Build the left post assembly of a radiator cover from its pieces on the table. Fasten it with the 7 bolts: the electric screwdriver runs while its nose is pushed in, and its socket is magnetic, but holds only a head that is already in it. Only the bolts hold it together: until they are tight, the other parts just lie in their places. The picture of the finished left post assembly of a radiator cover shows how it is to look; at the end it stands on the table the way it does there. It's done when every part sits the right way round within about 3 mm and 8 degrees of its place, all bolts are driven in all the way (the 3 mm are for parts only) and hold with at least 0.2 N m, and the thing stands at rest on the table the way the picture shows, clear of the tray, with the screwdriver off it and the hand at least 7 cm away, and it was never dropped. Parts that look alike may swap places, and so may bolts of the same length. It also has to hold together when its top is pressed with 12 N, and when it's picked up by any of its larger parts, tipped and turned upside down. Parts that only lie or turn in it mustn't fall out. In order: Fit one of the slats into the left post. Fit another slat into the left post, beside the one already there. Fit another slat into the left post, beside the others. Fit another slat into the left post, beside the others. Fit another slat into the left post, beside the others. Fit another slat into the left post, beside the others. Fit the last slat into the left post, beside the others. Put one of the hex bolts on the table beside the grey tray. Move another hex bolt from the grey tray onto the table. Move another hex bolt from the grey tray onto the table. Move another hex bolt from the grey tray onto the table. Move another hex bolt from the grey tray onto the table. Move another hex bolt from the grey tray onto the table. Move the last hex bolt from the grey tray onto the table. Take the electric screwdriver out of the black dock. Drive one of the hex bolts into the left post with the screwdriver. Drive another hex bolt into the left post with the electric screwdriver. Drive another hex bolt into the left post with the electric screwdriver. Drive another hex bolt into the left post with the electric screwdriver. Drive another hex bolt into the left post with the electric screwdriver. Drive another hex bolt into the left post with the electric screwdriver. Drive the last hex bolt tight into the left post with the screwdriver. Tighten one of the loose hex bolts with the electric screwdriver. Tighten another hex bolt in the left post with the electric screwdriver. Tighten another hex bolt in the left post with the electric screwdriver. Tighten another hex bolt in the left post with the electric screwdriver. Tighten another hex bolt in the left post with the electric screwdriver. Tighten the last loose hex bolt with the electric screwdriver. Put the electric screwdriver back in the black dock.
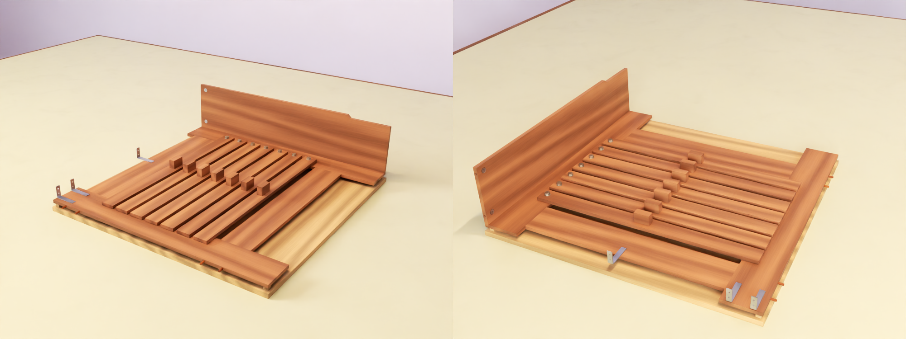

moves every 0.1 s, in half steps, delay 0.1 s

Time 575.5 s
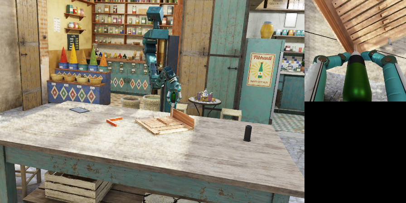C513 R546614732499600501412499548025t500480651i519511651m482511651e512590794

R500498500t502526485i465478473m534487477
Rt502526485i465478473m534487477
Rt502526485i465478473m534487477
Rt502526485i465478473m534487477
Rt502526485i465478473m534487477
Rt502526485i465478473m534487477
Rt502526485i465478473m534487477
Rt502526485i465478473m534487477
Rt502526485i465478473m534488477
Rt502526485i465478473m534488477
Rt502526485i465478473m534488477
Rt502526485i465478473m534488477
Rt502526485i465478473m534488477
Rt502526485i465478473m534488477
Rt502526485i465478473m534488477
Rt502526485i465478473m534488477
Rt502526485i465478473m534488477
Rt502526485i465478473m534488477
Rt502526485i465478473m534488477
Rt502526485i465478473m534488477
Rt502526485i465478473m534488477
Rt502526485i465478473m534488477
Rt502526485i465478473m534488477
R501500502t502526485i465478473m534488477
R499502503t502526485i465478473m534488477
R499502503t502526485i465478473m534488477
R500502500t502526485i465478473m534488477
R500502500t502526485i465478473m534488477
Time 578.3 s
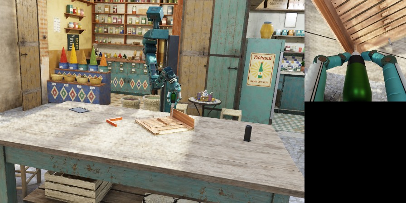C513 R546615733499600501412499548025t500480651i519511651m482511651e512591794

R500502500t502526485i465478473m534488477
Rt502526485i465478473m534488477
R498500501t502526485i465478473m534488477
Rt502526485i465478473m534488477
Rt502526485i465478473m534488477
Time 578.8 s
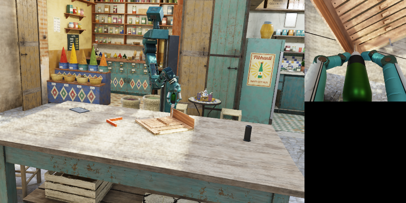C513 R546615732499600501412499548025t500480651i519511651m482511651e512591794

R501500502t502526485i465478473m534488477
Rt502525485i465478473m534488477
Rt502525485i466478473m534488477
Rt502525486i466478474m534488478
Rt502525486i466478474m534488478
Rt502525485i465478473m534488477
Rt502525485i465478473m534488477
Rt502525486i465478474m534488478
Rt502525486i466478474m534488478
Rt502525486i466478474m534488478
Rt502525485i465478473m534488477
Rt502525485i465478473m534488477
Rt502525486i465478474m534488478
Rt502525486i466478474m534488478
Rt502525486i466478474m534488478
Rt502525485i465478473m534488477
Rt502525485i465478473m534488477
Rt502525486i465478474m534488478
Rt502525486i466478474m534488478
R499500503t502525486i466478474m534488478
Rt502525486i465478474m534488478
R499500503t502525486i465478473m534488477
Rt502525486i465478474m534488478
Rt502525486i466478474m534488478
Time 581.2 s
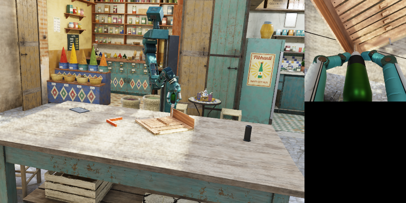C513 R546615733499600500412499548025t500481651i519511651m482511651e512591795

Rt502525486i466478474m534488478
Rt502525486i465478473m534488477
Rt502525486i465478473m534488477
Rt502525486i465478474m534488478
Rt502525486i466478474m534488478
Rt502525486i466478474m534488478
Rt502525486i465478473m534488477
Rt502525486i465478473m534488477
Rt502525486i465478474m534488478
Rt502525486i466478474m534488477
Rt502525486i466478474m534488477
Rt502525486i465478473m534488477
Rt502525486i465478473m534488477
Rt502525486i465478474m534488478
Rt502525486i466478474m534488477
Rt502525486i466478474m535488477
Rt502525486i465478473m535488477
Rt502525486i465478473m534489477
Rt502525486i466478474m534489477
Rt502525486i466478474m535489477
R499498503t502525486i465478473m535489477
Rt502525486i465478473m535489477
R498500501t502525486i465478473m535489477
R498500501t502525486i466478474m535489477
Rt502525486i466478474m535489477
